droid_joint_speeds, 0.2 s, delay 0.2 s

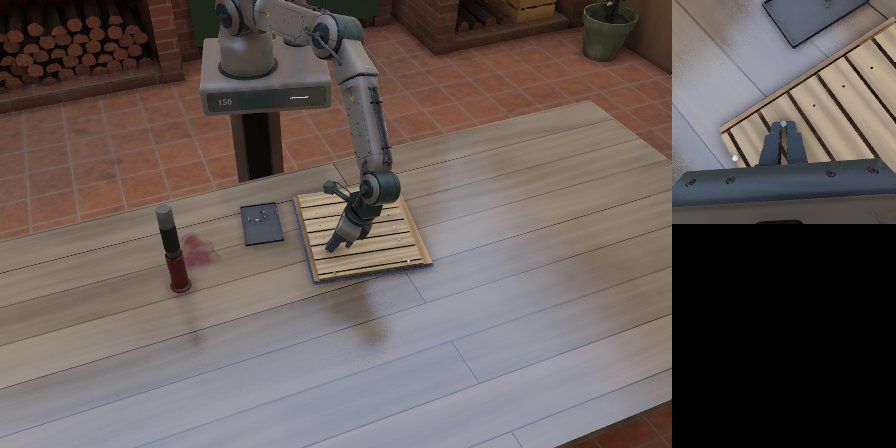R joints -36 76 -23 62 4 66 137, 604 171 43, -19 -45 -87, -92 40 0, 6. Torso joints 604. Base. Camera 1711 56 1097, -74 8 -66, 12 99 0

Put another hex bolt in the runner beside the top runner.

[0.00, 0.01, 0.00, 0.00, 0.00, -0.01, 0.00, 0.97, 0.000, 0.000, 0.000, 0.00]
